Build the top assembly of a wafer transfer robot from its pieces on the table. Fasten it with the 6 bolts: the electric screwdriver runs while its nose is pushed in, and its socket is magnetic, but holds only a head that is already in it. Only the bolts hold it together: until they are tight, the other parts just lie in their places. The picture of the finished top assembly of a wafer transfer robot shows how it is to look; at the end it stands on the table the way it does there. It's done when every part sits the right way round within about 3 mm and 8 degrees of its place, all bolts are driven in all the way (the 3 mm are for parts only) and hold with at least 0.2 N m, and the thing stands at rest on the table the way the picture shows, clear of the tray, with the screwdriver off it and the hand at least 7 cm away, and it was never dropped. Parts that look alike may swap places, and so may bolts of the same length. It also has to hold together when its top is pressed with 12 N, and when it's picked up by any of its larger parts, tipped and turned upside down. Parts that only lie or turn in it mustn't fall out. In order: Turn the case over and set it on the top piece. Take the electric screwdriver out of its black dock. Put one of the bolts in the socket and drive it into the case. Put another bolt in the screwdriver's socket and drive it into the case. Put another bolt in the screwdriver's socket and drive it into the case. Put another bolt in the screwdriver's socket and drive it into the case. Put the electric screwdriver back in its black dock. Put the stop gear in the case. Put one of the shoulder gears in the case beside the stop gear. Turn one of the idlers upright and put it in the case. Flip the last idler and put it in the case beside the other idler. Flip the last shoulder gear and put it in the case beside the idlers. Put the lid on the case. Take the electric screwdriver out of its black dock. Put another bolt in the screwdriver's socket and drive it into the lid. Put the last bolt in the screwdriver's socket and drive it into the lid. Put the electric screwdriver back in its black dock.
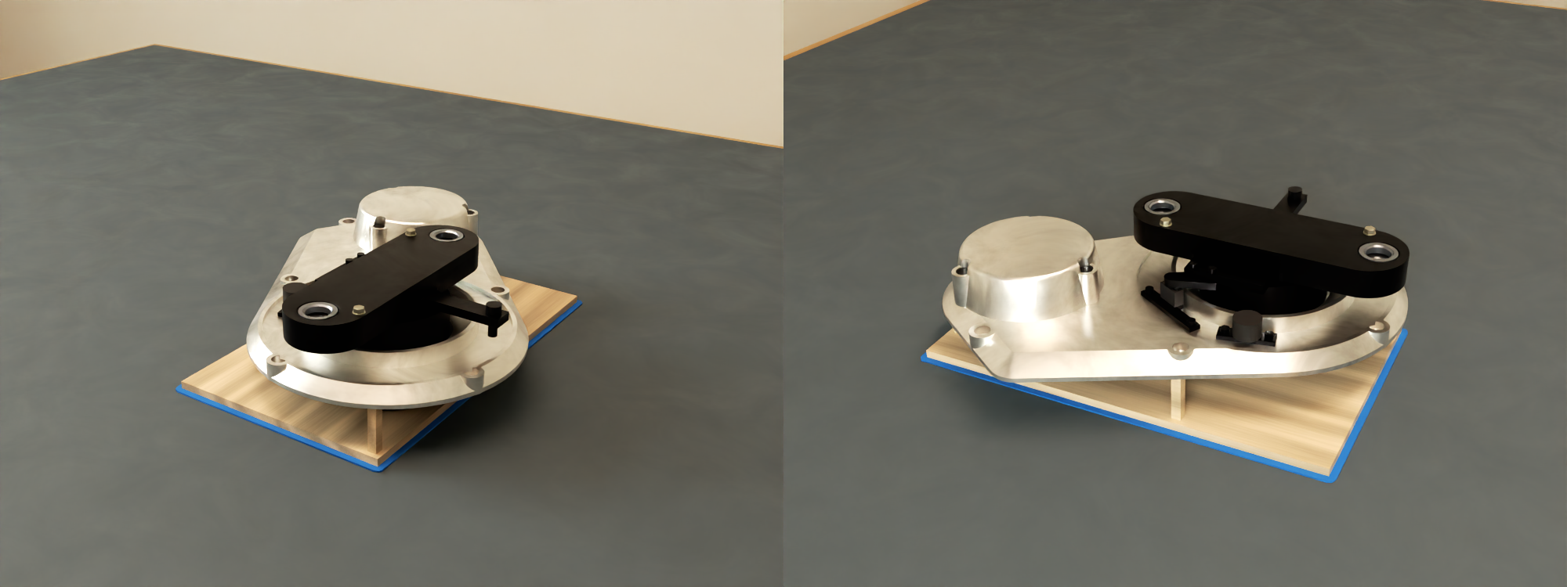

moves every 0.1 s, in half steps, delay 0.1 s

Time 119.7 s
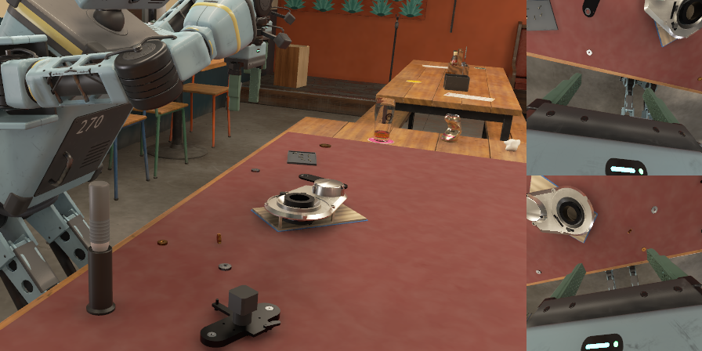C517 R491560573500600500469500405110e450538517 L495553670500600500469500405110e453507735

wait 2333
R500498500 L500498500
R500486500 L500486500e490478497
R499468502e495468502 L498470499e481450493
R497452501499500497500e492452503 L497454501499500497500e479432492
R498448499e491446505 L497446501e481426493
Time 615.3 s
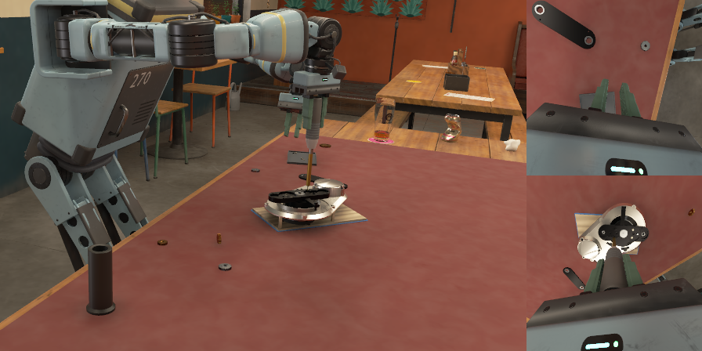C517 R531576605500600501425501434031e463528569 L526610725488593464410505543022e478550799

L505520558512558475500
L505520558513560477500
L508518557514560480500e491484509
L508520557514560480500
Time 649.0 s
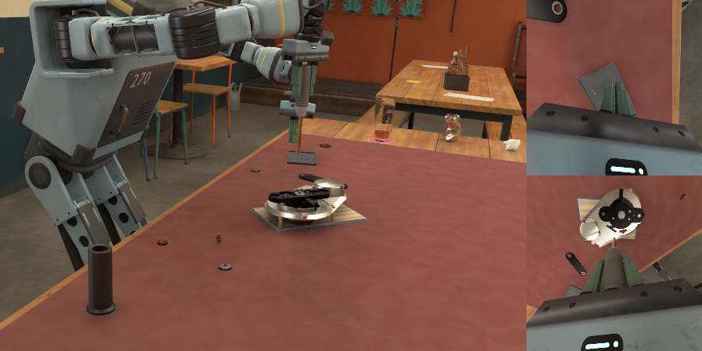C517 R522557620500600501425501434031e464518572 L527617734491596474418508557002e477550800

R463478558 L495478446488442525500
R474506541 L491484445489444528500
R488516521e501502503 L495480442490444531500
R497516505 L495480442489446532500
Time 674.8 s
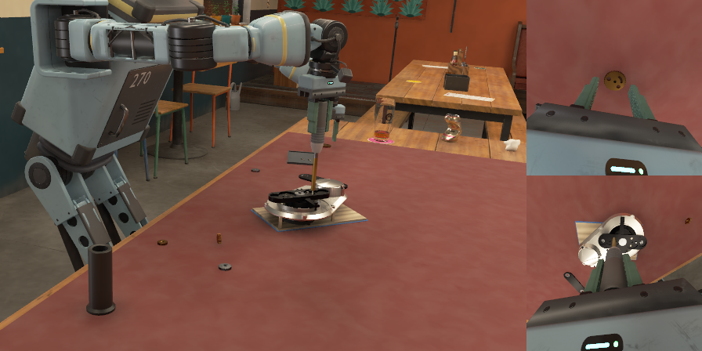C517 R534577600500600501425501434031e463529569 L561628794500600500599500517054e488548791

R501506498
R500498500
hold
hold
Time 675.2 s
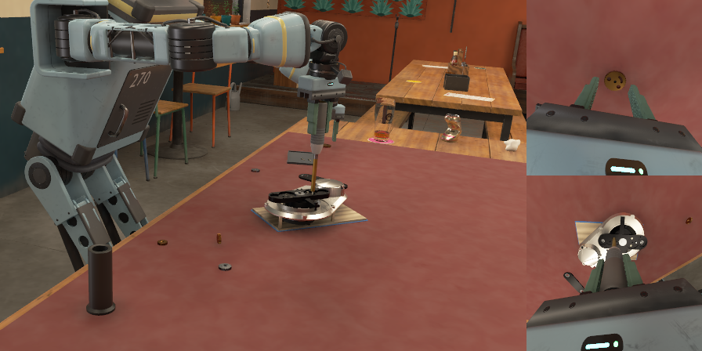C517 R534577600500600501425501434031e463530569 L561628795500600500599500517054e488548791

hold
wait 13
R500496500
R501494498
hold
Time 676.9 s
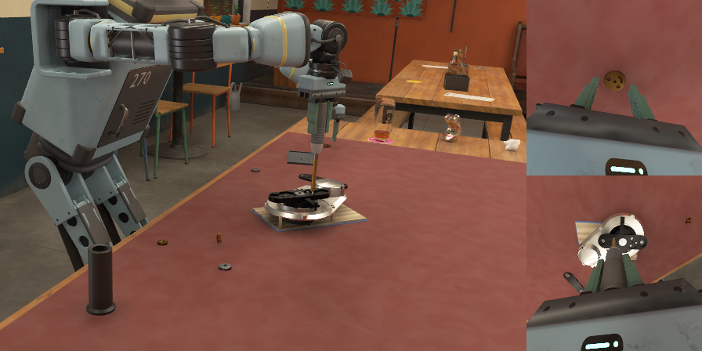C517 R534577599500600501425501434031e463530569 L561628794500600500599500517054e488548791

hold
R499502502
R500504500
R500506500
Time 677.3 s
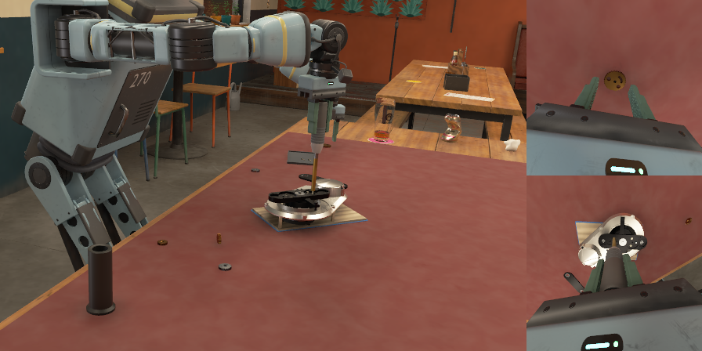C517 R534578599500600501425501434031e463530569 L561628794500600500599500517054e488548791

R500506500
R500506500
R500504500
R500502500
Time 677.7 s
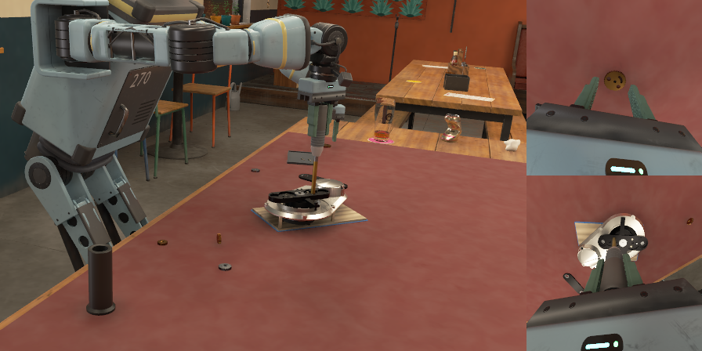C517 R534579599500600501425501434031e463531569 L561628794500600500599500517054e488548791

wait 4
R500500500
R500504500
R500508500
R500512500
R500512500
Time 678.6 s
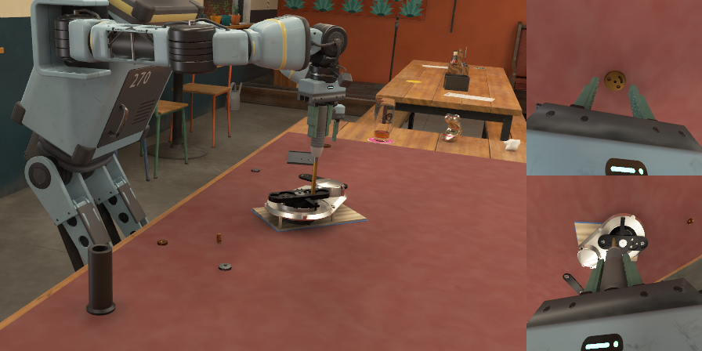C517 R534580599500600501425500434031e463531569 L561628795500600500599500517054e488548791

hold
R500510500
hold
R500510500
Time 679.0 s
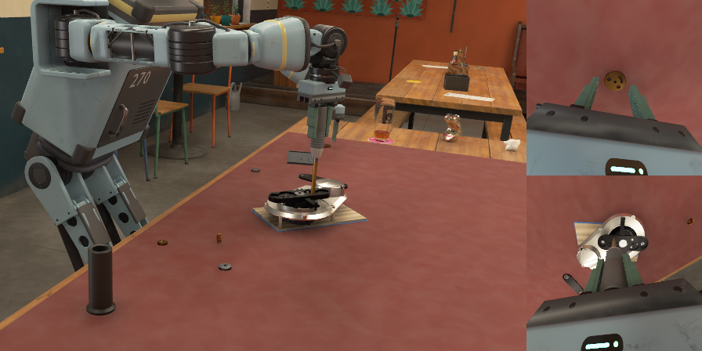C517 R534580599500600501425500434031e463531569 L561628795500600500599500517054e488548791

hold
hold
R500510500e501538503
R500512500
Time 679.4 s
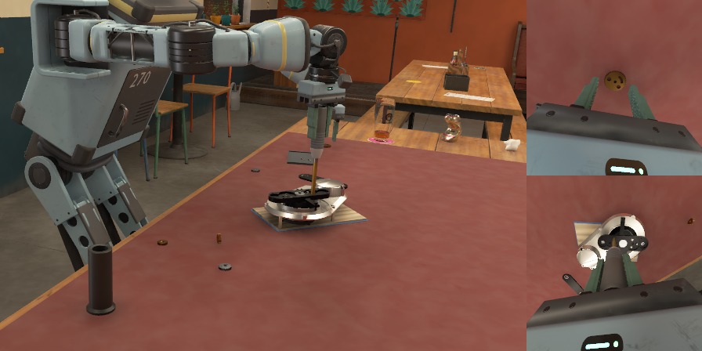C517 R534580599500600501425500434031e463531569 L561628795500600500599500516054e488548791

hold
hold
R500512500
R500514500
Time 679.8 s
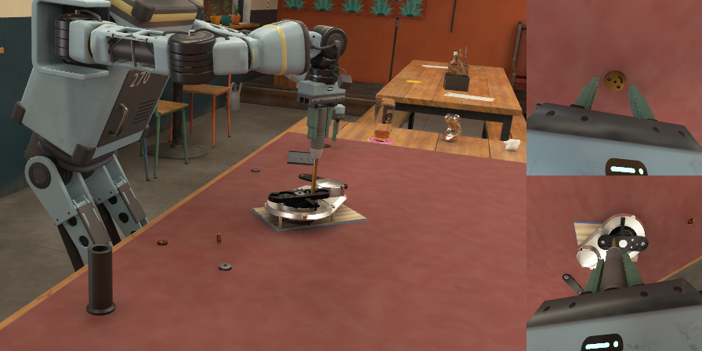C517 R534580599500600501425500434031e464536569 L561628795500600500599500517054e488548791

hold
hold
R500514500
hold
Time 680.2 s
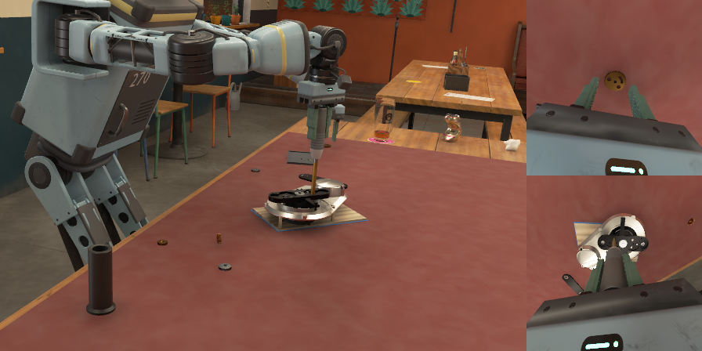C517 R534581599500600501425501434031e464536569 L561628795500600500599500516054e488548791

hold
hold
R500514500
hold
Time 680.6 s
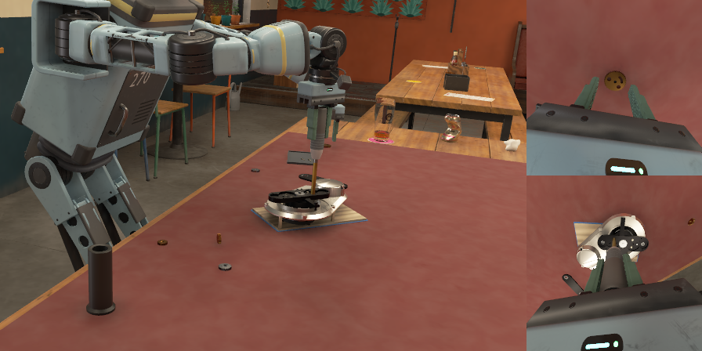C517 R534581599500600501425500434031e464536569 L561628795500600500599500516054e488548791

hold
hold
R501514498
hold
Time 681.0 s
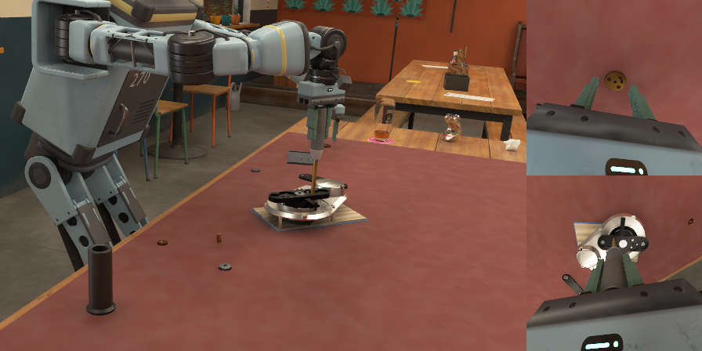C517 R534581599500600500425500434031e464536569 L561628795500600500599500516054e488548791

R500514500
hold
R500514500
hold
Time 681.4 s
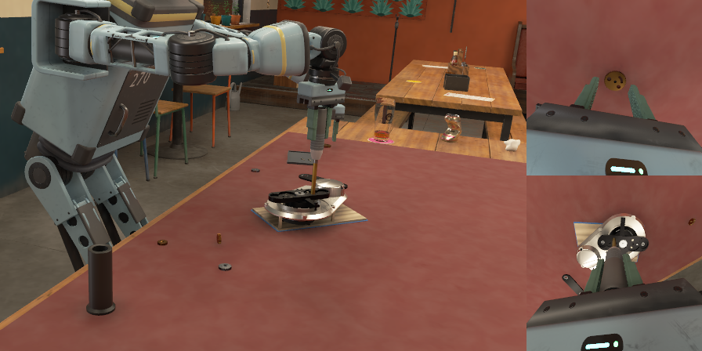C517 R534581599500600501425500434031e464536569 L561628795500600500599500516054e488548791

hold
R500514500
hold
R500514500
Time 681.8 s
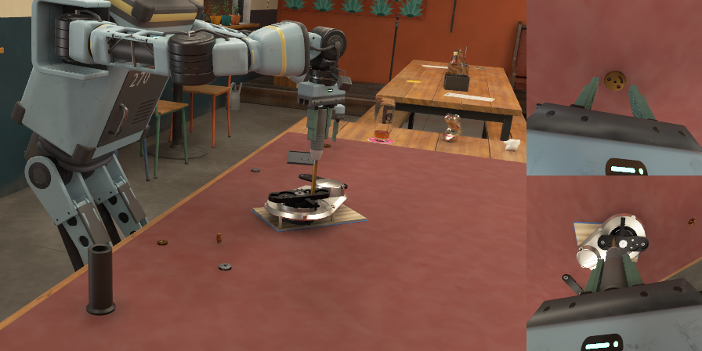C517 R534581599500600501425500434031e464536569 L561628795500600500599500517054e488548791

hold
hold
R500516500
hold
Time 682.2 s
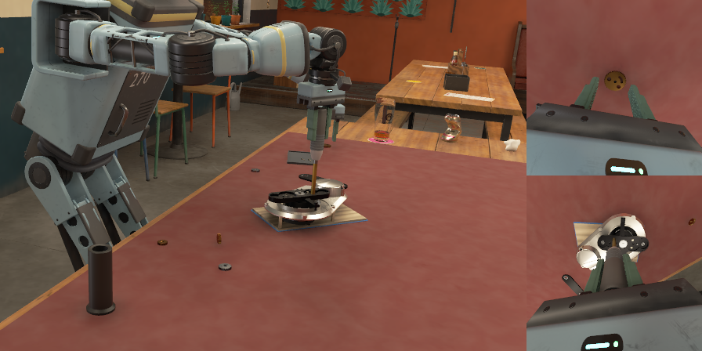C517 R534581599500600500425500434031e464536569 L561628795500600500599500517054e488548791

hold
hold
hold
hold
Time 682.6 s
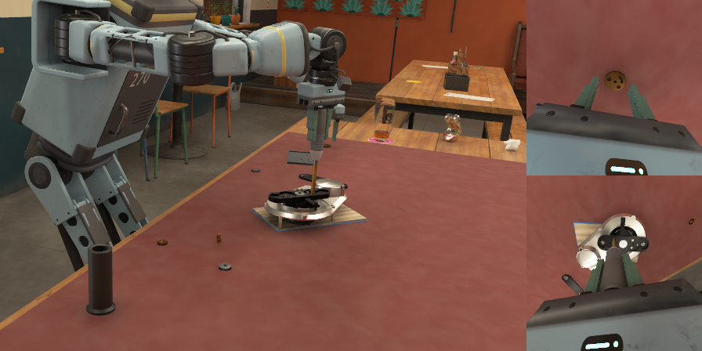C517 R534582599500600500425500434031e464536569 L561628795500600500599500517054e488548791

hold
hold
hold
hold
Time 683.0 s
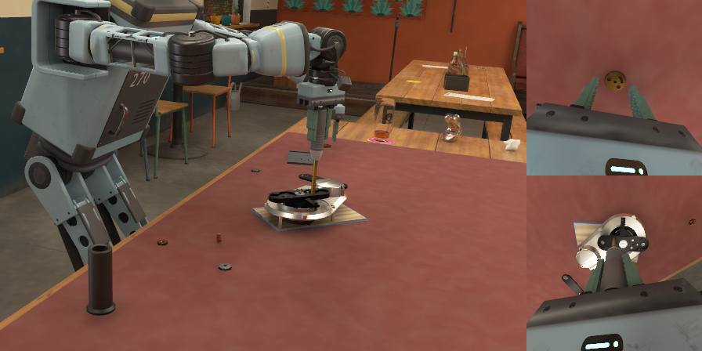C517 R534582600500600500425500434031e464536569 L561628795500600500599500517054e488548791

hold
hold
hold
hold
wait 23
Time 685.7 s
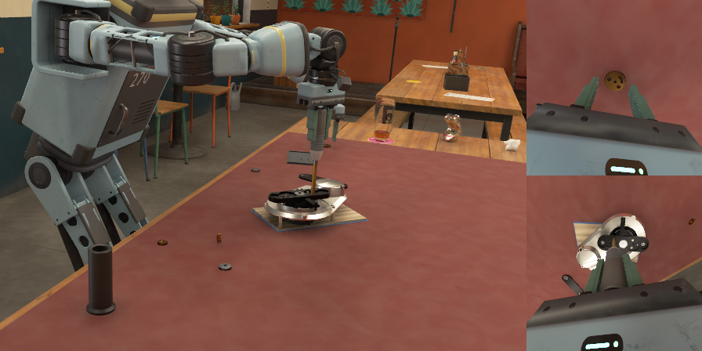C517 R534582599500600500425500434031e464536569 L561628795500600500599500517054e488548791

hold
hold
hold
hold
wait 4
